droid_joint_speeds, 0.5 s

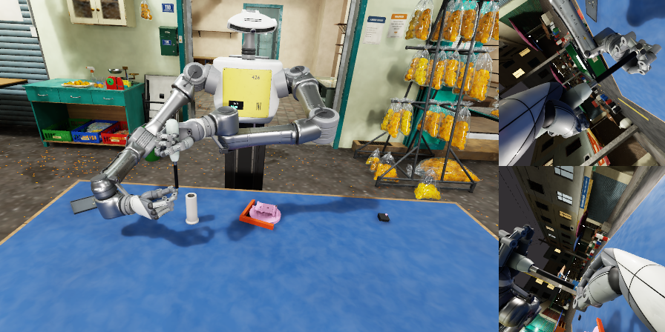R joints 36 34 -15 58 142 -76 7, 665 -186 179, -44 86 27, 89 46 -2, 0, tips 19 45 122, 20 56 123, 7 48 68, -11 46 60. L joints 73 24 -76 92 -7 -31 -5, 727 -194 339, 97 -22 -9, 23 97 11, 0, tips 19 -51 133, 17 -65 134, 7 -43 81, -10 -38 75. Torso joints 714. Base. Camera 1391 39 628, -90 -1 -43, -3 100 5

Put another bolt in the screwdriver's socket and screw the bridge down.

[-0.01, 0.01, -0.01, 0.03, 0.01, 0.01, 0.05, 1.00, 0.000, 0.000, 0.000, 0.000, 0.000, 0.000, 0.000, 0.000, 0.000, 0.000, 0.000, 0.000, 0.00, 0.00, 0.00, 0.00, 0.00, 0.00, 0.00, 1.00, 0.000, 0.000, 0.000, 0.000, 0.000, 0.000, 0.000, 0.000, 0.000, 0.000, 0.000, 0.000, 0.000, 0.000, 0.000, 0.000]
